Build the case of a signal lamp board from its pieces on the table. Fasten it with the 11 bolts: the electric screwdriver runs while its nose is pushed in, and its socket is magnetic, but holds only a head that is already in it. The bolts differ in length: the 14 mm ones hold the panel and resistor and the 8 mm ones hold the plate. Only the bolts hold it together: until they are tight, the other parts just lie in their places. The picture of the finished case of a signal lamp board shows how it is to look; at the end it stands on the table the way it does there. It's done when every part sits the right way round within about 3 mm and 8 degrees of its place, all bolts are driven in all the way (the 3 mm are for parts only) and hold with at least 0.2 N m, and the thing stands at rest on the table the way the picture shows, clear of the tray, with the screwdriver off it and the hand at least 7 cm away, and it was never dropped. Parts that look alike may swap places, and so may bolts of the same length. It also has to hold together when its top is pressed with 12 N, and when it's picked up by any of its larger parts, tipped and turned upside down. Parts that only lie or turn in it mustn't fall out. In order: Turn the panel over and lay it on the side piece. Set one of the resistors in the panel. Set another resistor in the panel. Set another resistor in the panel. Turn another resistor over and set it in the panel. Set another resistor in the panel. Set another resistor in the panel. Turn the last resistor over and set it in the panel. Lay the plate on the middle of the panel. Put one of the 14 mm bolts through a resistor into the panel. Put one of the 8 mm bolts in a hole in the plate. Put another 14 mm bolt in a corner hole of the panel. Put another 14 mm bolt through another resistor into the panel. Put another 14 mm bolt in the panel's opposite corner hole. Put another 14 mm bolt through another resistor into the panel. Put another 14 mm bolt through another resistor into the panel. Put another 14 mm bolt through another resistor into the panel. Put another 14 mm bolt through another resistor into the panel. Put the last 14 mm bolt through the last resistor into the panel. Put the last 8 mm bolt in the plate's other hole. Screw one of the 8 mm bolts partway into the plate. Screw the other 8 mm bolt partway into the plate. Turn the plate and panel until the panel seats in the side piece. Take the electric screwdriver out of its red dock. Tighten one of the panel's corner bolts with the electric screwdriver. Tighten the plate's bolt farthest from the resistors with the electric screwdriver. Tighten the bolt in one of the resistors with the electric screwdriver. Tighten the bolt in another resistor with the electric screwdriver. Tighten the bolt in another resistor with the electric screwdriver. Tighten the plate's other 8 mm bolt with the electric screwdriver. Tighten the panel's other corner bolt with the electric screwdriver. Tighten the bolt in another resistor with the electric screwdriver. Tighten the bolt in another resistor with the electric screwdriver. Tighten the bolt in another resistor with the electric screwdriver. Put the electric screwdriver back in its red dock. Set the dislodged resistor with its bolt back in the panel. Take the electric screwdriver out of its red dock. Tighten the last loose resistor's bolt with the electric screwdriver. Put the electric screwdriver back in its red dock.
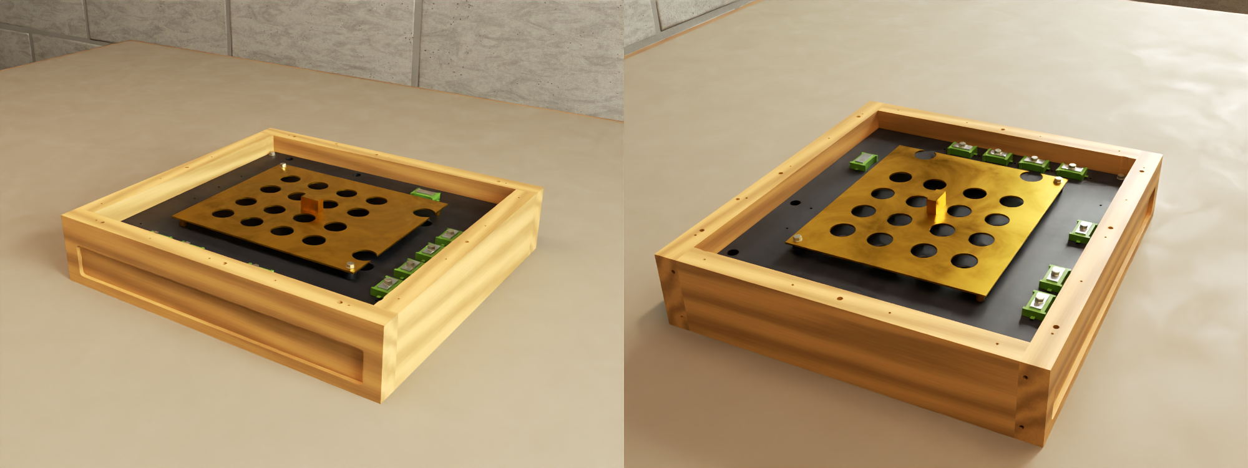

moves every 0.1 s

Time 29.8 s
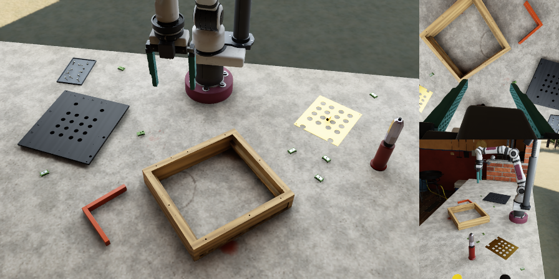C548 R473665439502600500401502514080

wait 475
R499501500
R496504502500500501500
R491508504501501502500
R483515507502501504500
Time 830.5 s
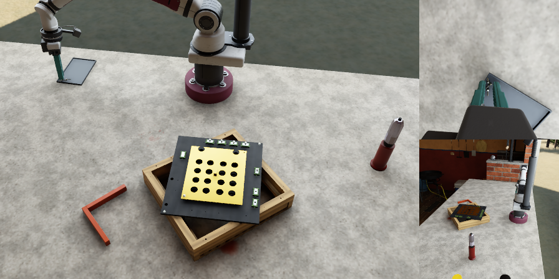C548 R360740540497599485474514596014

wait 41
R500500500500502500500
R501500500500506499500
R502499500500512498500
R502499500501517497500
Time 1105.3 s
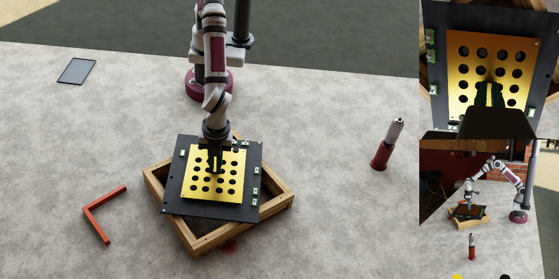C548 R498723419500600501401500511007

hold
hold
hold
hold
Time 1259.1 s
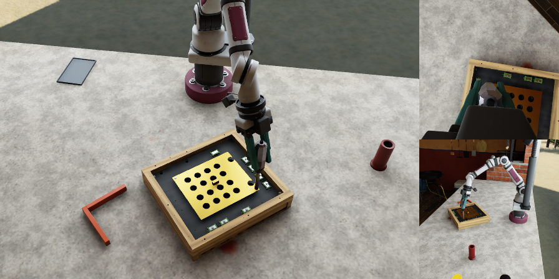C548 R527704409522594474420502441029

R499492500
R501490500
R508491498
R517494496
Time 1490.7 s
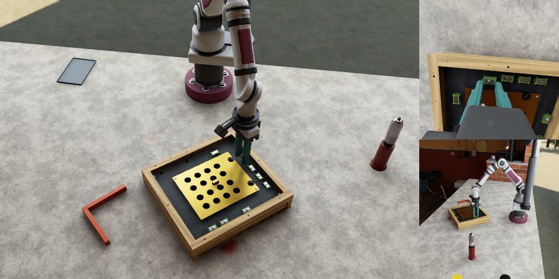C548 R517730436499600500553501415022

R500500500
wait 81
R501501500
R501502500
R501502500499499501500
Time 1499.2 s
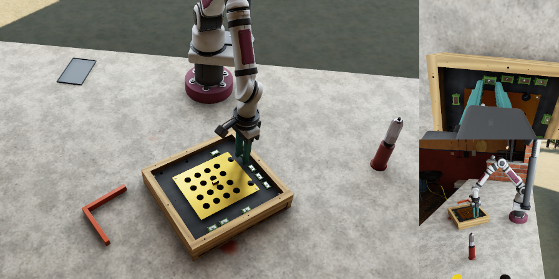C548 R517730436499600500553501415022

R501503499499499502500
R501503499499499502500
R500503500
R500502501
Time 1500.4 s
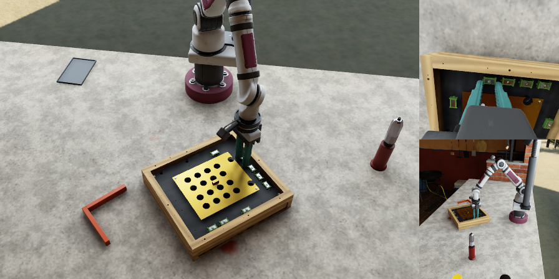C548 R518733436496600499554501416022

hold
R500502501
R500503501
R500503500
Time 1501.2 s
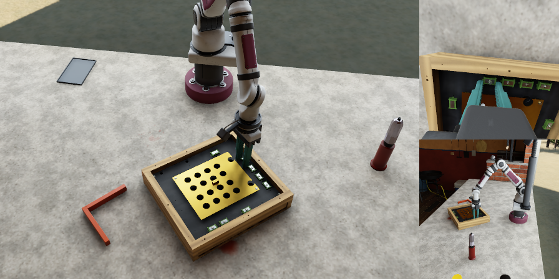C548 R518733436496600499554501416022

hold
hold
hold
hold
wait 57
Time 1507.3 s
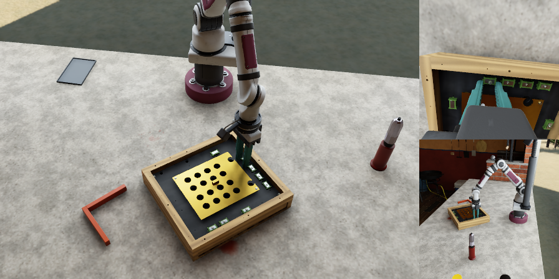C548 R518733436496600499554501416022

hold
hold
hold
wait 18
R499500500500500500515
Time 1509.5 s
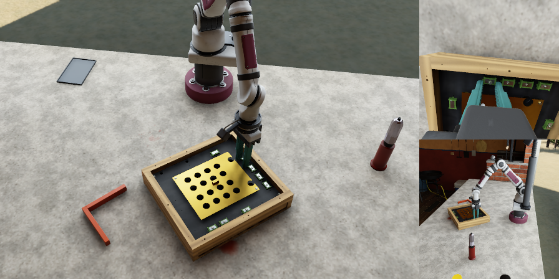C548 R518733436496600499554501416022

R499500500500500500503
hold
R499498500
R500497500
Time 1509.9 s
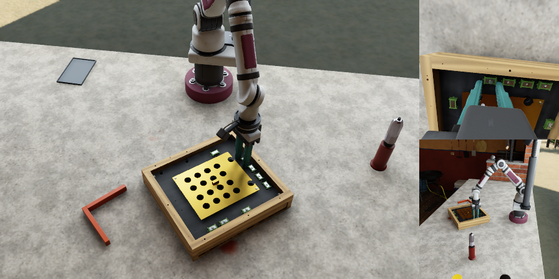C548 R517733436497600499554501416025

R501497500
R501497500
R500496500
R500495500500500500505
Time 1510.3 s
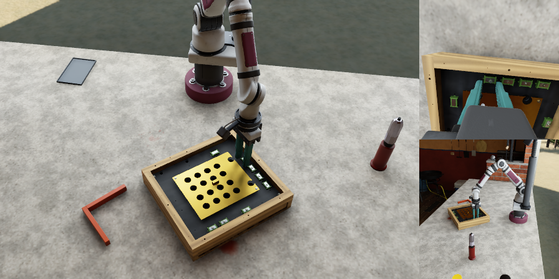C548 R518732436496600499554501416025

R500493500
R500491499500500500504
R500492499
R500494500
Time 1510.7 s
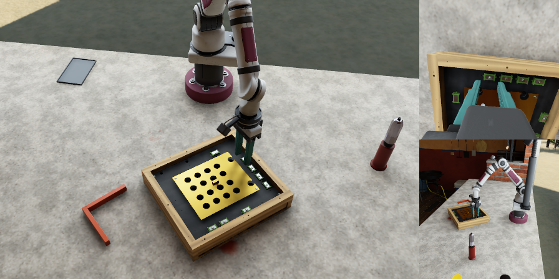C548 R518728436496600499554501416032

R500496500
hold
hold
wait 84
R500500501500496500495
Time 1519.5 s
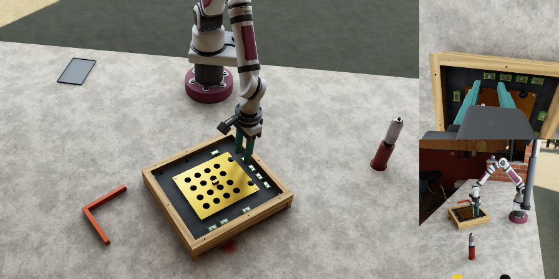C548 R518727436496600499554501416032

R501501501500488500500
R502501501500481500488
R503501501500476500500
R503501500500475500495
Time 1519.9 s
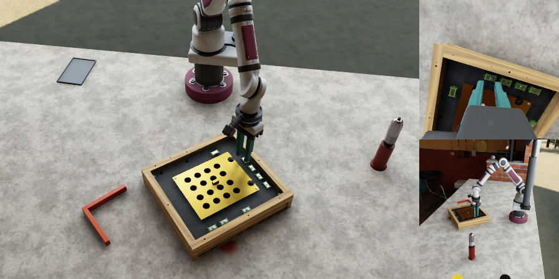C548 R518728436497600498573501432020

R502502500500476500500
R502502501500482500500
R501503501500491500500
R500504500500497499500
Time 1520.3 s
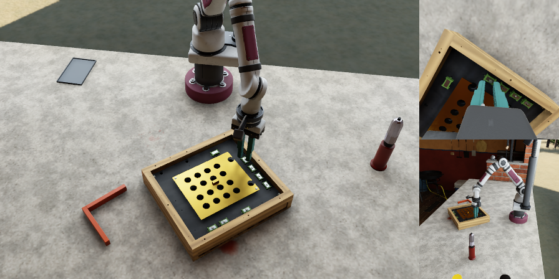C548 R519729437497600497588501453015

R500504500
R500504500500500500500
R500504500
R500503501
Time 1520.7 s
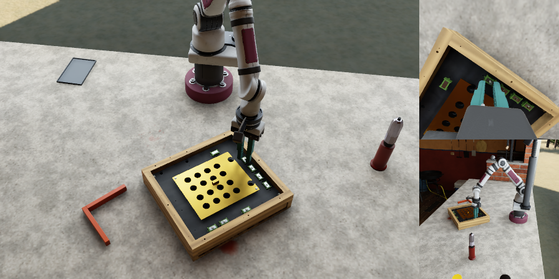C548 R519731436498600497589500454015

R499501501
hold
hold
R499500500
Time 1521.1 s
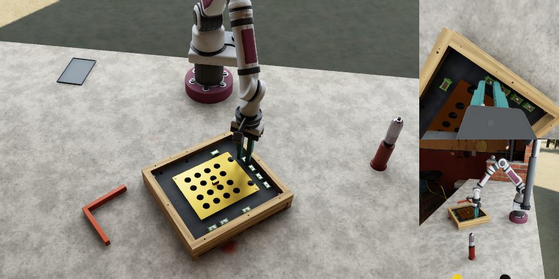C548 R519731437498600497589500454015

hold
R499500501
hold
hold
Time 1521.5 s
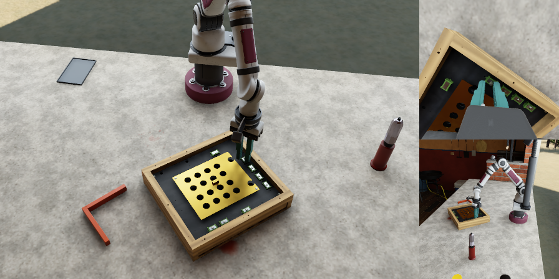C548 R519731437498600497589500454015

R499500500
hold
R499500500
R499499501
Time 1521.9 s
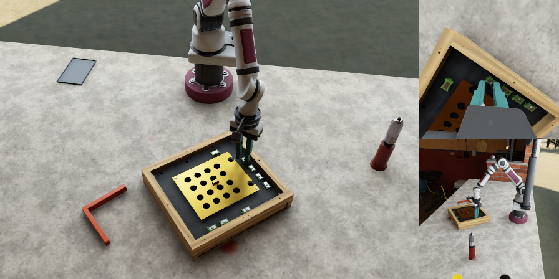C548 R518731437498600497589500454015

hold
hold
R500500499
R501500499
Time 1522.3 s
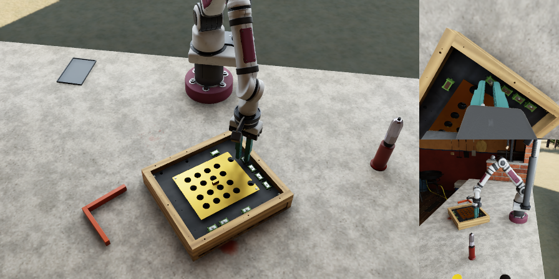C548 R518731437498600497589500454015

R502500499
R502498499500500500503
R501496499
R500495500
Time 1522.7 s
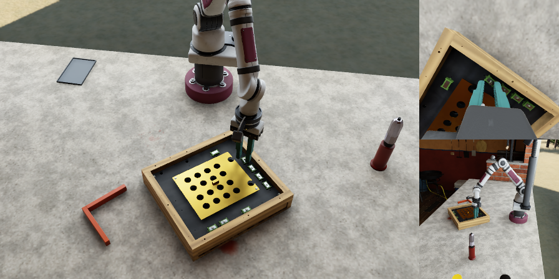C548 R519730437498600497589500454018

R500494500
R500495500
hold
R500500500500500500505
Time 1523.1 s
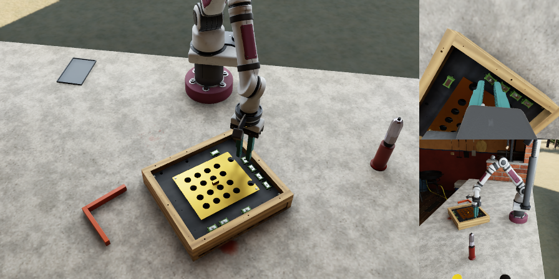C548 R519728437498600497589500453018

hold
R500500500
hold
R500500500500500500497
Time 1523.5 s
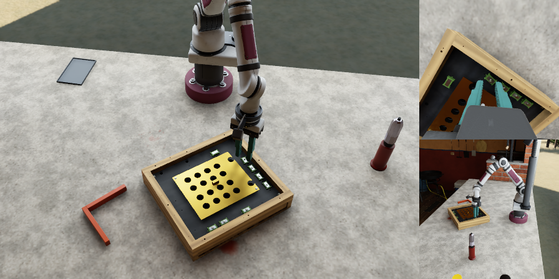C548 R519728437498600497589500453023

hold
hold
hold
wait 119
R500499500
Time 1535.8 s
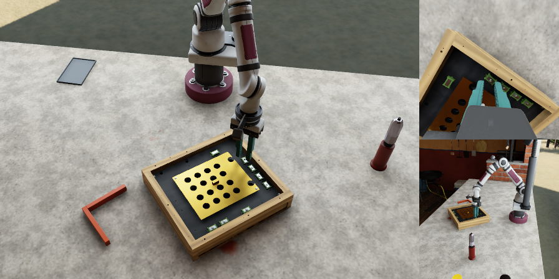C548 R519728437498600497589500453020

R500494500
R500488500
R500479500
R501470499
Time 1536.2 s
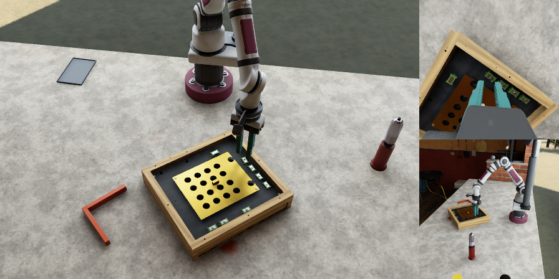C548 R519723437498600497589500454020

R501465499500500500500
R501463499
R502463499
R503464499500501500504
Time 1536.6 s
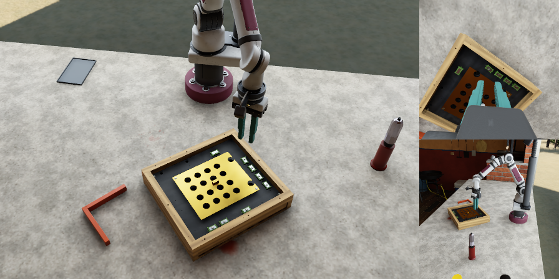C548 R519707436498600496589500454020

R507468500501503500500
R512472500501504499503
R519477499501506498500
R525482498500508498500
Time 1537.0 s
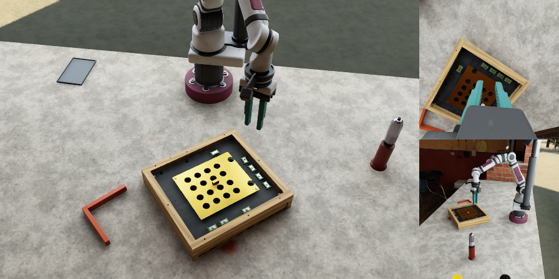C548 R523696436499600497586499450023

R531487498500510498503
R536491498501512497506
R543494498501514496500
R548497499501516496504
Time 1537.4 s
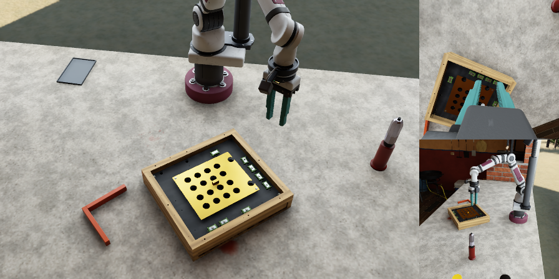C548 R540690435502600498575497434029

R550499500501517495500
R551501500501518494503
R552501501501518494500
R552500501501518494503
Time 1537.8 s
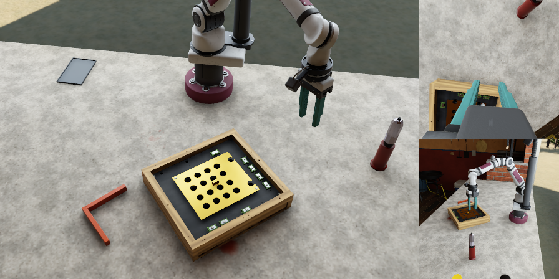C548 R561690436507600499556495417036

R553500501501518494500
R554500502501518493504
R554500503501518492500
R555500504502519492503
